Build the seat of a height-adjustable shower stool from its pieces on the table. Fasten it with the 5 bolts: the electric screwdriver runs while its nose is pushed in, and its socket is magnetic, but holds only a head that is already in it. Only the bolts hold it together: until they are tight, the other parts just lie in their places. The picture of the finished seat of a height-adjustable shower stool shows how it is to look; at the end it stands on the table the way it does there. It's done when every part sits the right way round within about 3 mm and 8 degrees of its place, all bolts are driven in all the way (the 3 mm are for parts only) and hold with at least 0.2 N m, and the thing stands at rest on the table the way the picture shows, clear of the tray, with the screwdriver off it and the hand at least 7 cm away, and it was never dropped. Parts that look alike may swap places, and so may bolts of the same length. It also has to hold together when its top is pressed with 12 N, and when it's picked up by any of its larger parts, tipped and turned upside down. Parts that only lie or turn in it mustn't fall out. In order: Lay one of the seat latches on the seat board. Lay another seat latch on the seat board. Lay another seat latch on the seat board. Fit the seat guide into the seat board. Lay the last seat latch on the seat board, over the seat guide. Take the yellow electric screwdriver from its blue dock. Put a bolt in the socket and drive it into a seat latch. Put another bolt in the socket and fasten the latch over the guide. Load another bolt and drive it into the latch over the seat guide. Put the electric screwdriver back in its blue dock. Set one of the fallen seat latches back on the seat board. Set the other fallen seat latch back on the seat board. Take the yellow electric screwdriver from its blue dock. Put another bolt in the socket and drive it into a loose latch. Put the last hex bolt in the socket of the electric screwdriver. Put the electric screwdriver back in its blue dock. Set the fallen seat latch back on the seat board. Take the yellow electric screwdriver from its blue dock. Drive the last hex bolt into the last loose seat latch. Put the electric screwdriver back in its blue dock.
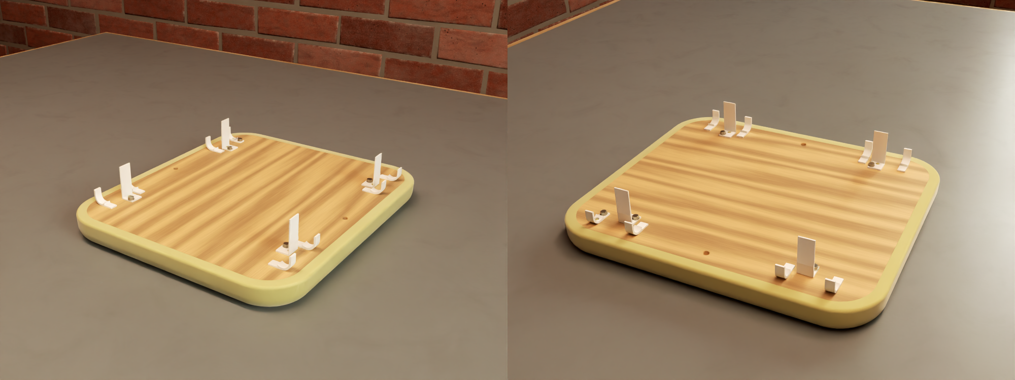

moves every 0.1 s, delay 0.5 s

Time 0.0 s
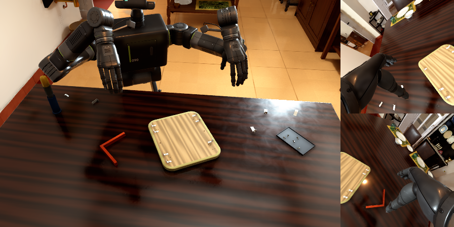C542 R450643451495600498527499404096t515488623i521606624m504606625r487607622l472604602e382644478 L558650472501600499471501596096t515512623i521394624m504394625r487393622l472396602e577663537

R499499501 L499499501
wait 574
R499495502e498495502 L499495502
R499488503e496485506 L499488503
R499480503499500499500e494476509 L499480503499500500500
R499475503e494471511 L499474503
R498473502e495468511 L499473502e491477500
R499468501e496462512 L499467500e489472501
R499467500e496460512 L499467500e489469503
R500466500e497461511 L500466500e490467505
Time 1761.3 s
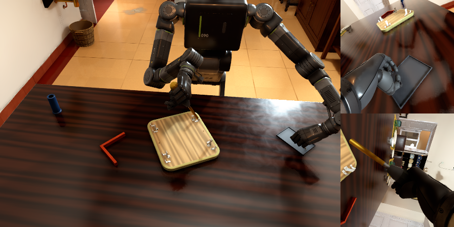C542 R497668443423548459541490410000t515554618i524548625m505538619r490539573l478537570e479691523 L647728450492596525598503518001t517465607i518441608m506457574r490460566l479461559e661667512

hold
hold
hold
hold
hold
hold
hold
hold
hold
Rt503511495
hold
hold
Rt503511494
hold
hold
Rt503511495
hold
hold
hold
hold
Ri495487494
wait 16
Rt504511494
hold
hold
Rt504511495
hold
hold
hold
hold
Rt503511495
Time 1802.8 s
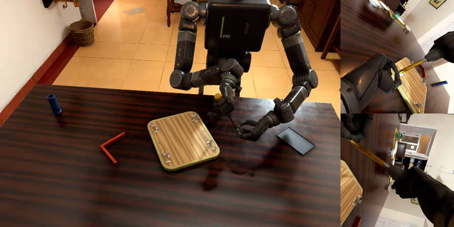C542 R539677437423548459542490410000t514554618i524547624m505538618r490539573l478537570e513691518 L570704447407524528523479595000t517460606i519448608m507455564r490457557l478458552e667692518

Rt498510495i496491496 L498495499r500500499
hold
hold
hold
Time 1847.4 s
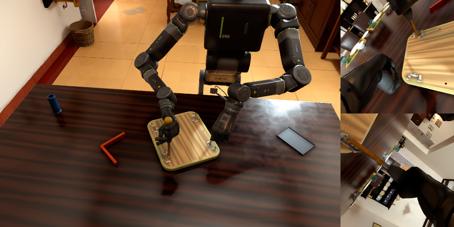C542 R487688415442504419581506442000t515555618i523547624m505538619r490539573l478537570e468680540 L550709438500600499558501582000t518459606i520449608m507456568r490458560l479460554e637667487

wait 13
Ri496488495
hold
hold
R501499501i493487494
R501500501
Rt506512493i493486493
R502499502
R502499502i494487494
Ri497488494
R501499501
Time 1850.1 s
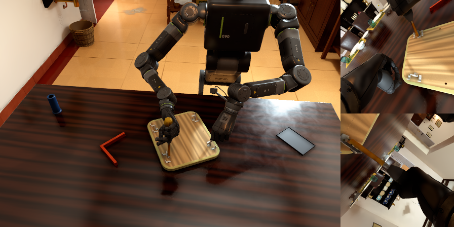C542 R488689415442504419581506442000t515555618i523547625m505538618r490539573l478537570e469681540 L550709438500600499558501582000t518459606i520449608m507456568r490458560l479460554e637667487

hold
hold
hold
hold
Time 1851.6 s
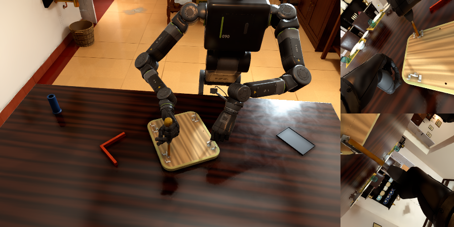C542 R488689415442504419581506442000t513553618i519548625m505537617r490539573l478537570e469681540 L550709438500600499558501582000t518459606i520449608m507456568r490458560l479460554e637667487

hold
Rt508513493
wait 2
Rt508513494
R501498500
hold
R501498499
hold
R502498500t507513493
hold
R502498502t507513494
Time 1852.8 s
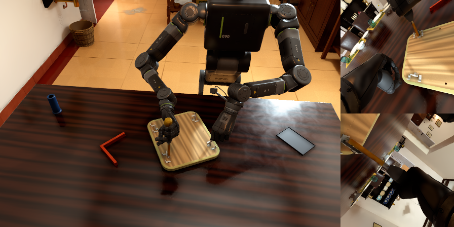C542 R488689415442504419581505442000t513553618i519548625m505536617r490539573l478537570e469681540 L550709438500600499558501582000t518459606i520449608m507456568r490458560l479460554e637667487

R502498503
R501498503
hold
R500498502
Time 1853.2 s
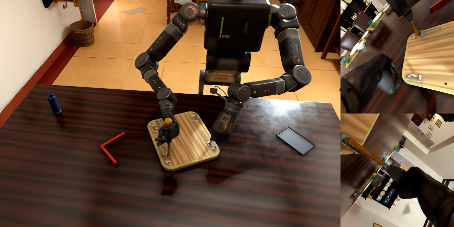C542 R488689414442504419581506442000t513553618i519548625m505537617r490539573l478537570e469680539 L550709438500600499558501582000t518459606i520449608m507456568r490458560l479460554e637667487

R500498501t506513494
R499498500
hold
R501498500
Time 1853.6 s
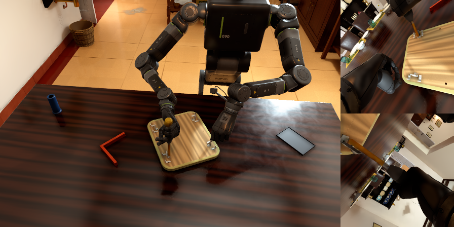C542 R488689415442504419581506442000t512553618i519548625m505537617r490539573l478537570e469681540 L550709438500600499558501582000t518459606i520449608m507456568r490458560l479460554e637667487

hold
R502498500
hold
R502499501
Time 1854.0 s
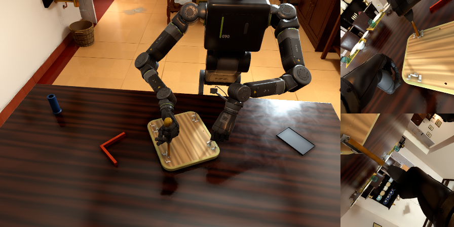C542 R487689415442504419581505442000t512553618i519548625m505537618r490539573l478537570e469681540 L550709438500600499558501582000t518459606i520449608m507456568r490458560l479460554e637667487

Rt505513494
hold
hold
hold
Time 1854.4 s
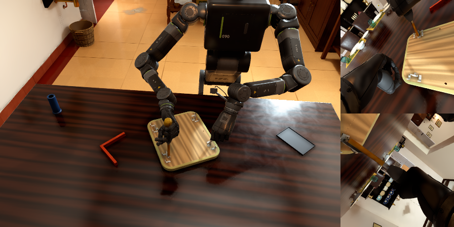C542 R487689414442504419581506442000t512553618i519548625m505537618r490539573l478537570e469680540 L550709438500600499558501582000t518459606i520449608m507456568r490458560l479460554e637667487

R501498502
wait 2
Re507508501
Rt504513494
R502498500
hold
R502498499
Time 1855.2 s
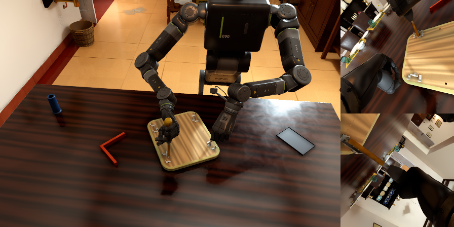C542 R488689415442504419581506442000t512553618i519548625m505537618r490539573l478537570e469680540 L550709438500600499558501582000t518459606i520449608m507456568r490458560l479460554e637667487

hold
R502498501
R502498502
hold
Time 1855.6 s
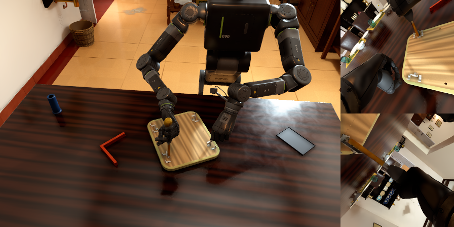C542 R488689415442504419581506442000t512553618i519548625m505537618r490539573l478537570e471683540 L550709438500600499558501582000t518459606i520449608m507456568r490458560l479460554e637667487

R501498503t503512494
hold
R500498502
R499498501
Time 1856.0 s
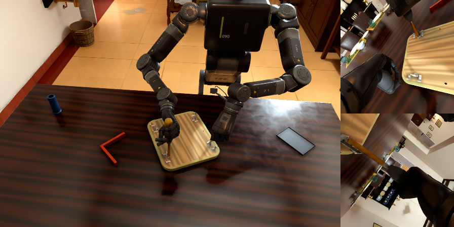C542 R488689414442504419581506442000t512553618i519548625m505537618r490539573l478537570e471683540 L550709438500600499558501582000t518459606i520449608m507456568r490458560l479460554e637667487

hold
R499498500
R500498499
R501498499t502512494
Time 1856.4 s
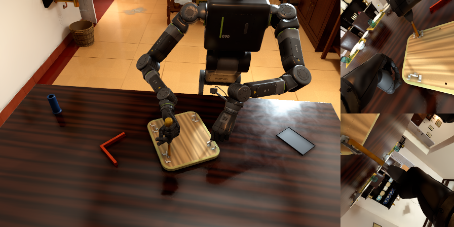C542 R488689415442504419581506442000t512553618i519548625m505537618r490539573l478537570e471683541 L550709438500600499558501582000t518459606i520449608m507456568r490458560l479460554e637667487

R503498500
R503498500
R503498501
R502498502
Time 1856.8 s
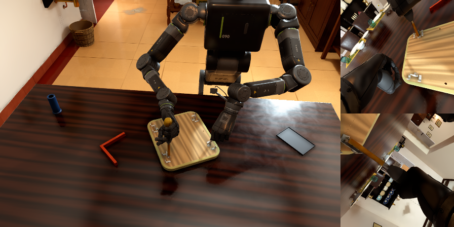C542 R487689415442504419581505442000t512553618i519548625m505537618r490539573l478537570e470683541 L550709438500600499558501582000t518459606i520449608m507456568r490458560l479460554e637667487

hold
hold
hold
Rt501512494
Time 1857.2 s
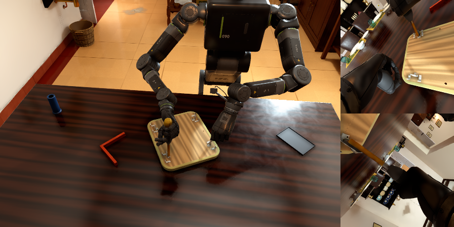C542 R487689414442504419581506442000t512553618i519548625m505537618r490539573l478537570e471683540 L550709438500600499558501582000t518459606i520449608m507456568r490458560l479460554e637667487

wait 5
R501497501
R501496501
R501495501t500512494
hold
hold
R501497502
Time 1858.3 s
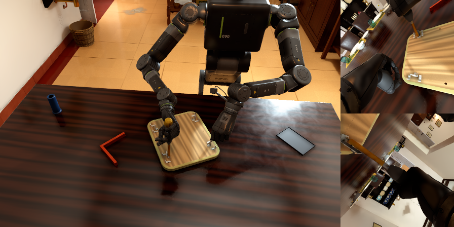C542 R488689414442504419581506442000t512553618i519548625m505537618r490539573l478537570e471683540 L550709438500600499558501582000t518459606i520449608m507456568r490458560l479460554e637667487

hold
hold
hold
hold
Rt499511494
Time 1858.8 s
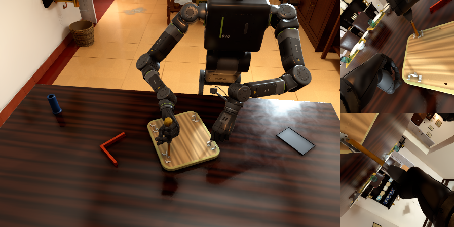C542 R488689414442504419581506442000t512553618i519548625m505537618r490539573l478537570e470682540 L550709438500600499558501582000t518459606i520449608m507456568r490458560l479460554e637667487

hold
hold
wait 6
Rt498511494
hold
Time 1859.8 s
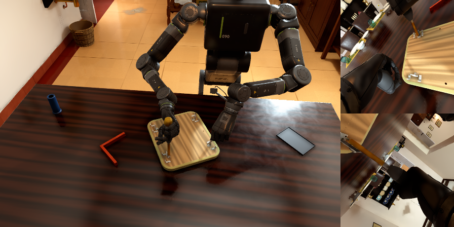C542 R488688415442504419581506442000t512553618i519548625m505536617r490539573l478537570e470682540 L550709438500600499558501582000t518459606i520449608m507456568r490458560l479460554e637667487

hold
Rt498511495
hold
hold
Rt497511494
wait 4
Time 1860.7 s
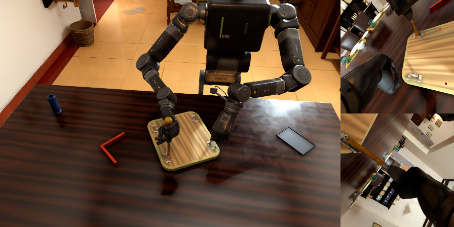C542 R488688415442504419581506442000t512553618i519548625m505537617r490539573l478537570e470682540 L550709438500600499558501582000t518459606i520449608m507456568r490458560l479460554e637667487

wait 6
Rt496511495
hold
hold
Ri500487494
hold
Ri499490496
Ri498499500
hold
Ri498494498
hold
hold
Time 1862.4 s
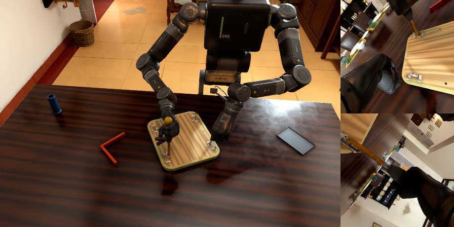C542 R488688415442504419581506442000t514554618i525546624m505537618r490539573l478537570e470682540 L550709438500600499558501582000t518459606i520449608m507456568r490458560l479460554e637667487

hold
hold
Rt495510494
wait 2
Rt495509495
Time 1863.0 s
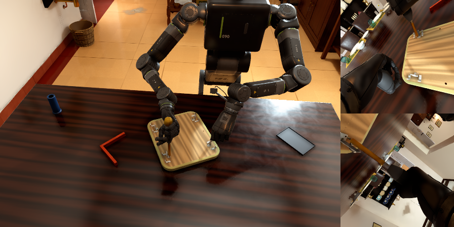C542 R488688415442504419581506442000t514555618i524548625m505538618r490539573l478537570e470682540 L550709438500600499558501582000t518459606i520449608m507456568r490458560l479460554e637667487

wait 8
Rt496509495
Ri497494497
hold
Ri498494498
hold
Ri498494498
hold
hold
Ri497492497
hold
hold
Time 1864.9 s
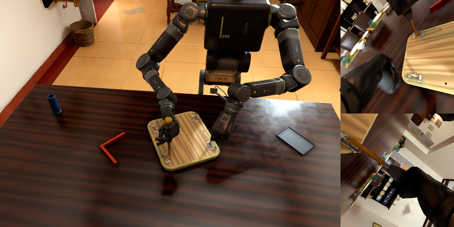C542 R488688415442504419581506442000t514555618i524548625m505538618r490539573l478537570e470682540 L550709438500600499558501582000t518459606i520449608m507456568r490458560l479460554e637667487

hold
hold
Ri497491496
hold
hold
Rt497509495i498495498
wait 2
Ri497493497
hold
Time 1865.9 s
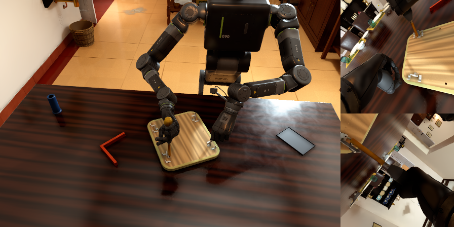C542 R488688415442504419581506442000t514555618i523547625m505538618r490539573l478537570e470682540 L550709438500600499558501582000t518459606i520449608m507456568r490458560l479460554e637667487

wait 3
R502498500
hold
hold
R501499501
hold
R501499501
R501499501
hold
R502499501
R502499501
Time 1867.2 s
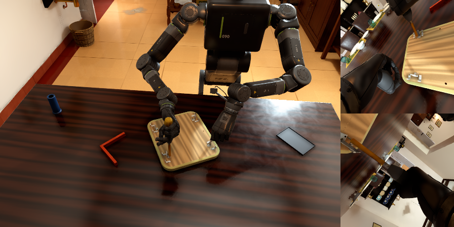C542 R488688414442504419581506442000t514555618i523547625m505538618r490539573l478537570e470682540 L550709438500600499558501582000t518459606i520449608m507456568r490458560l479460554e637667487

R501500501
hold
hold
hold
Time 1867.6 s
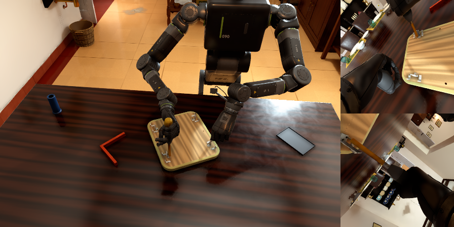C542 R488689414442504419581506442000t514555618i523547625m505538618r490539573l478537570e471683540 L550709438500600499558501582000t518459606i520449608m507456568r490458560l479460554e637667487

hold
hold
hold
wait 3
R501498501
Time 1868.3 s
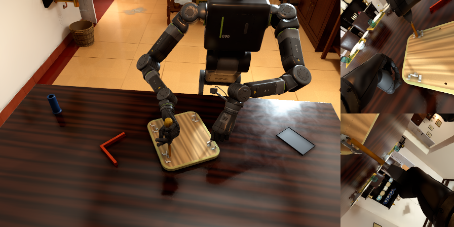C542 R488689414442504419581505442000t514555618i523547625m505538618r490539573l478537570e471683540 L550709438500600499558501582000t518459606i520449608m507456568r490458560l479460554e637667487

R501498500
R501497500
hold
Ri498493497
R502497501
R503497501
Ri497494498
R502498502t497509495
hold
R500499502t498509495i497491496
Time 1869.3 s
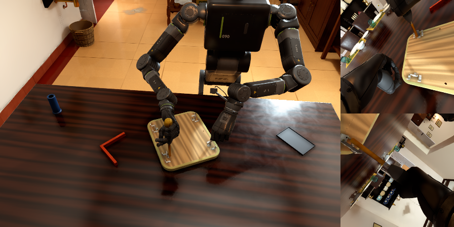C542 R488689414442504419581506442000t514555618i524547624m505538618r490539573l478537570e471683540 L550709438500600499558501582000t518459606i520449608m507456568r490458560l479460554e637667487

hold
R499499502
R500499501i497494497
R500499500i497494498
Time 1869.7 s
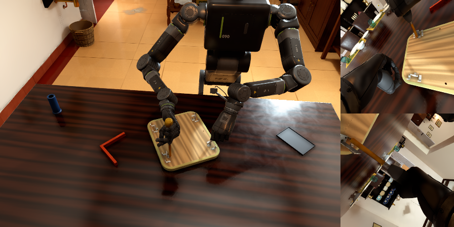C542 R488689414442504419581506442000t514555618i524548625m505538618r490539573l478537570e471683540 L550709438500600499558501582000t518459606i520449608m507456568r490458560l479460554e637667487

hold
R501499500i497493497
Ri497491496
R502498501
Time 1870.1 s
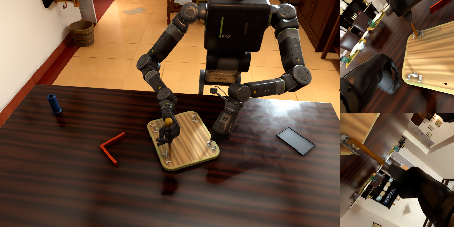C542 R488689414442504419581505442000t515555618i524546624m505538619r490539573l478537570e471683540 L550709438500600499558501582000t518459606i520449608m507456568r490458560l479460554e637667487

hold
Ri497494498
hold
Ri497493497
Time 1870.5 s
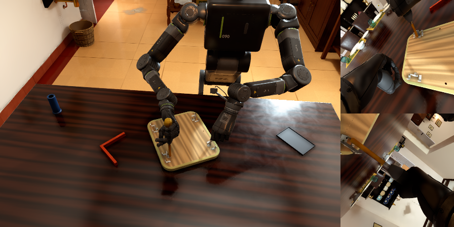C542 R488689414442505419581505442000t515555618i524548625m505538619r490539573l478537570e471683540 L550709438500600499558501582000t518459606i520449608m507456568r490458560l479460554e637667487

Ri497491496
hold
Ri497493497
Ri497495498
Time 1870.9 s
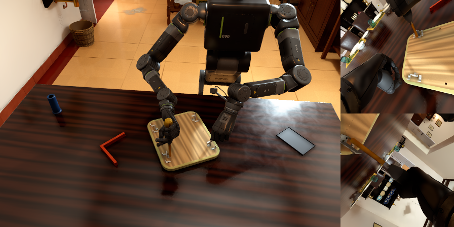C542 R488689414442505419581506442000t515555618i524547625m505538619r490539573l478537570e471683540 L550709438500600499558501582000t518459606i520449608m507456568r490458560l479460554e637667487

hold
R500497502i496493497
R500498503t498509496i496491497
R500498502
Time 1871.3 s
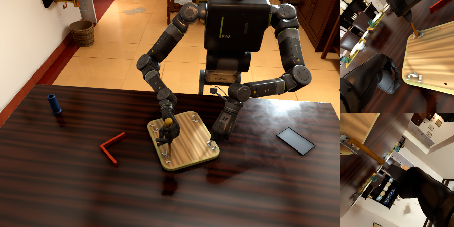C542 R488689414442504419581506442000t515555618i525546624m505538619r490539573l478537570e471683540 L550709438500600499558501582000t518459606i520449608m507456568r490458560l479460554e637667487

R500498501i497490496
R500498500i497489495
R501498499
R502498499t499510495i496492497
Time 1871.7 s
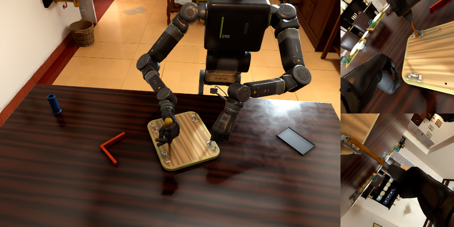C542 R488689414442504419581506442000t515555618i524548625m505538619r490539573l478537570e471683540 L550709438500600499558501582000t518459606i520449608m507456568r490458560l479460554e637667487

R503498499i497495498
R503498500i497493497
R503498501t499509495i497490496
R503498502
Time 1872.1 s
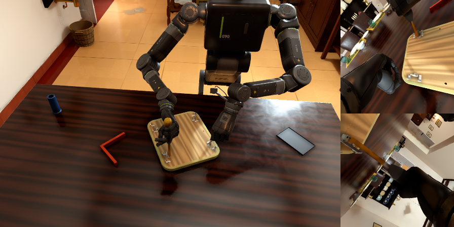C542 R487689414442504419581506442000t515555618i525547624m505538619r490539573l478537570e471683540 L550709438500600499558501582000t518459606i520449608m507456568r490458560l479460554e637667487

R503498503i496491496
R502498503
R500498503
R499498503
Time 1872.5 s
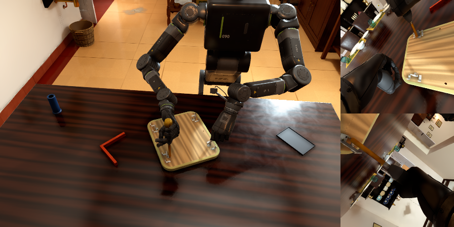C542 R488689414442504419581506442000t515555618i524547625m505538619r490539573l478537570e471683540 L550709438500600499558501582000t518459606i520449608m507456568r490458560l479460554e637667487

R499498502
R499498501
R500498499
R501499499t500510495
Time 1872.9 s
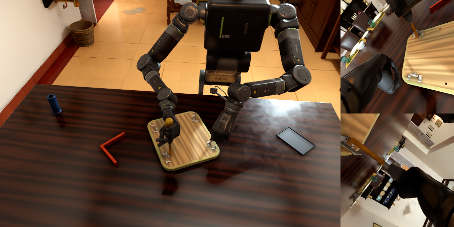C542 R488689414442504419581506442000t515554618i525548625m505538619r490539573l478537570e471683540 L550709438500600499558501582000t518459606i520449608m507456568r490458560l479460554e637667487

hold
hold
hold
Ri495490496
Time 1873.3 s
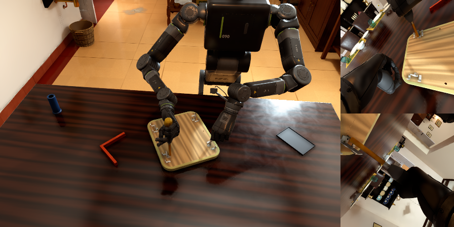C542 R488690415442504419581505442000t515554618i525548625m505538619r490539573l478537570e471683541 L550709438500600499558501582000t518459606i520449608m507456568r490458560l479460554e637667487

hold
Ri496489495
Ri497488495e504504500
hold
hold
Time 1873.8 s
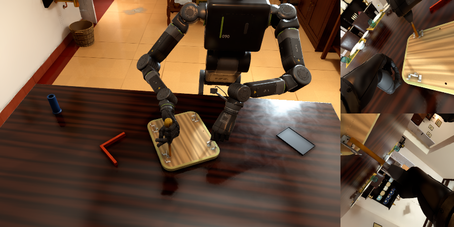C542 R488690414442504419581505442000t515554618i525548625m505538619r490539573l478537570e471683540 L550709438500600499558501582000t518459606i520449608m507456568r490458560l479460554e637667487

R501497501i499486494
R501496501
R501495501
Ri498488495
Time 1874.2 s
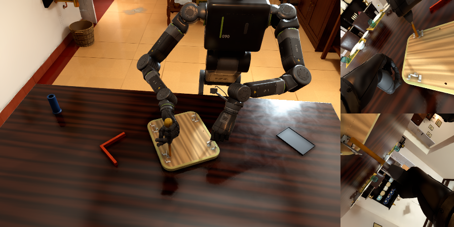C542 R488690414442505419581505442000t514554618i522548625m505538618r490539573l478537570e472684540 L550709438500600499558501582000t518459606i520449608m507456568r490458560l479460554e637667487

hold
hold
Ri499487494
hold
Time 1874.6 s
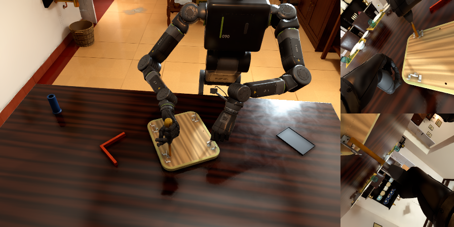C542 R488690414442505419581505442000t513554618i521548625m505537618r490539573l478537570e472684541 L550709438500600499558501582000t518459606i520449608m507456568r490458560l479460554e637667487

hold
Ri498490496
hold
Ri498489495
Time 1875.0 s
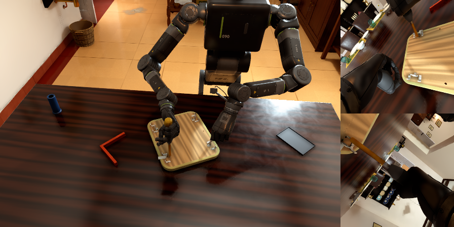C542 R488689414442504419581506442000t513554618i520548625m505537618r490539573l478537570e472684541 L550709438500600499558501582000t518459606i520449608m507456568r490458560l479460554e637667487

Ri498487494
Ri498488495
Rt500510495i498491496
hold
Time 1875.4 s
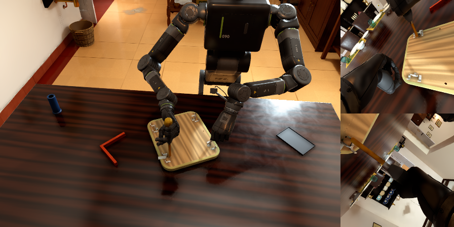C542 R488689414442504419581506442000t514554618i522548625m505538618r490539573l478537570e472684541 L550709438500600499558501582000t518459606i520449608m507456568r490458560l479460554e637667487

hold
hold
Ri497492497
hold
hold
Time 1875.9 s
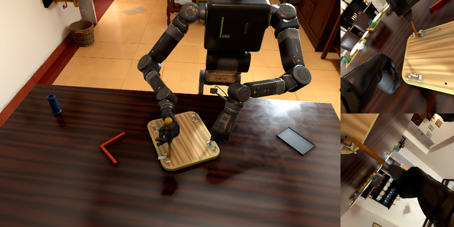C542 R488689414442504419581506442000t514554618i523547625m505538618r490539573l478537570e472684541 L550709438500600499558501582000t518459606i520449608m507456568r490458560l479460554e637667487

hold
hold
Ri496490496
hold
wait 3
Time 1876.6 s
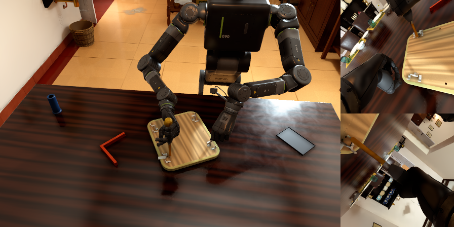C542 R488689414442504419581506442000t515555618i524548625m505538619r490539573l478537570e472684541 L550709438500600499558501582000t518459606i520449608m507456568r490458560l479460554e637667487

hold
hold
hold
hold
Rt500510495
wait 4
